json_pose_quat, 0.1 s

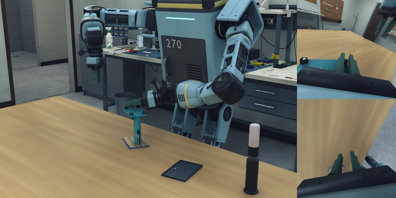R 366 -289 231, 0 0 -100, -86 -50 0, 24. L 364 -75 164, 69 -69 -20, -70 -71 1, 13. Base. Camera 1469 1200 650, -67 -69 -27, -72 70 -1
{"right": {"position": [0.366, -0.289, 0.231], "rotation": [0.001, 0.867, -0.498, -0.002], "gripper": 0.024}, "left": {"position": [0.364, -0.075, 0.164], "rotation": [0.245, 0.718, -0.291, 0.582], "gripper": 0.013}, "base": [0.000, 0.000, 0.000]}

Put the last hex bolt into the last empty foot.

{"left": {"gripper": 0.021}}
